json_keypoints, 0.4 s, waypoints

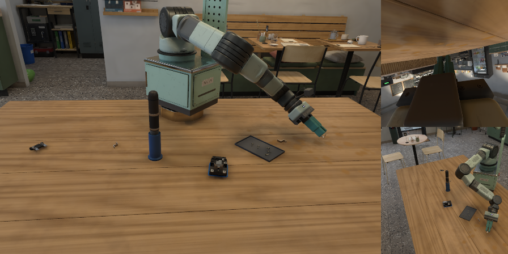R -138 554 47, 1 86 -51, -100 1 0, 7. Camera 868 742 508, -70 -56 -45, -63 77 3
{"arm": {"points": [-139.3, 450.9, 108.6, -124.6, 553.8, 47.2, -151.6, 554.1, 47.3]}}

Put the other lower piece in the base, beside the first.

{"arm": {"points": [-63.7, 473.1, 141.3, -99.3, 553.9, 59.4, -117.0, 543.9, 59.8]}}
